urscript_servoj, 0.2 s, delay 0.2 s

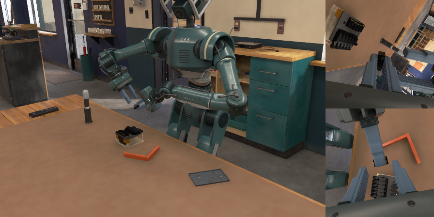R joints 75 28 -76 95 105 -82 -43, 407 -8 264, -31 44 -84, 93 34 -16, 42. L joints 38 47 -58 122 73 -42 -98, 392 17 228, 21 -83 -52, 32 -44 84, 10. Torso joints 457. Base. Camera 1211 1233 722, -59 -74 -33, -77 63 -3
servoj([1.3056, 0.4970, -1.3226, 1.6610, 1.8411, -1.4255, -0.7557]) # right
rq_move(157) # right
servoj([0.6582, 0.8250, -1.0074, 2.1333, 1.2808, -0.7254, -1.7095]) # left
rq_move(231) # left
set_torso([0.457])
set_base([0.000, 0.000, 0.0000])

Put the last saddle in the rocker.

servoj([1.3026, 0.4993, -1.3214, 1.6634, 1.8409, -1.4219, -0.7573]) # right
servoj([0.6604, 0.8152, -1.0105, 2.1339, 1.2644, -0.7269, -1.7005]) # left
rq_move(255) # left
set_base([0.000, 0.000, -0.0001])
